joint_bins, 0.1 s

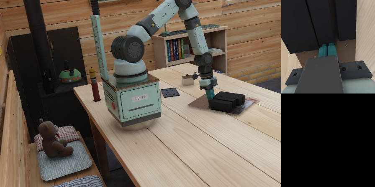R joints -14 56 -11 115 -1 7 72, 430 -35 27, 8 -16 -98, -90 -44 0, 6. Camera -417 -1296 622, 32 89 -33, 92 -37 -11

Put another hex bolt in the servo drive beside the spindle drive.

128 128 128 128 128 128 128 0
